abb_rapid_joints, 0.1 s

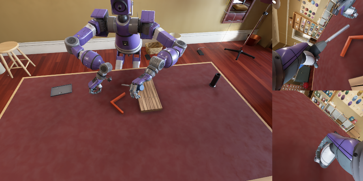R joints 116 27 -103 96 55 -100 134, 552 -141 19, 0 0 -100, 48 -88 0, 0, tips 18 41 105, 19 54 107, 6 45 63, -10 43 56. L joints 105 52 -68 93 77 -38 -30, 673 173 171, 55 1 -84, -43 86 -27, 0, tips 19 -68 115, 21 -74 125, 5 -42 120, -13 -61 121. Torso joints 331. Base. Camera 1206 211 789, -68 -6 -73, -11 99 2
T_ROB_R: MoveAbsJ [116.3,27.1,-103.1,96.3,55.1,-100.4,133.7], vmax, fine, tool0;
T_ROB_R: g_MoveTo 0.0;
T_ROB_R: Set_thumb [18.3,41.3,105.2];
T_ROB_R: Set_index [19.1,54.2,106.8];
T_ROB_R: Set_middle [6.3,44.7,62.7];
T_ROB_R: Set_ring [-9.9,42.7,56.3];
T_ROB_L: MoveAbsJ [105.1,52.0,-68.4,92.8,77.0,-38.2,-30.3], vmax, fine, tool0;
T_ROB_L: g_MoveTo 0.0;
T_ROB_L: Set_thumb [18.8,-67.8,114.5];
T_ROB_L: Set_index [21.5,-73.7,125.1];
T_ROB_L: Set_middle [5.0,-41.6,120.4];
T_ROB_L: Set_ring [-12.6,-61.3,121.3];
Set_torso [330.6];
Set_base [0.0,0.0,0.0];

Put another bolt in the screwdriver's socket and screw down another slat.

T_ROB_R: MoveAbsJ [116.3,27.0,-103.1,96.2,55.2,-100.4,133.7], vmax, fine, tool0;
T_ROB_R: Set_thumb [18.4,45.4,102.8];
T_ROB_R: Set_index [19.9,49.6,104.4];
T_ROB_R: Set_middle [6.3,45.2,63.3];
T_ROB_R: Set_ring [-9.9,42.6,56.7];
T_ROB_L: MoveAbsJ [105.2,52.1,-68.3,92.8,77.2,-38.4,-30.3], vmax, fine, tool0;
T_ROB_L: Set_thumb [21.3,-87.8,99.4];
T_ROB_L: Set_index [20.6,-63.3,123.3];
T_ROB_L: Set_middle [5.0,-36.6,118.4];
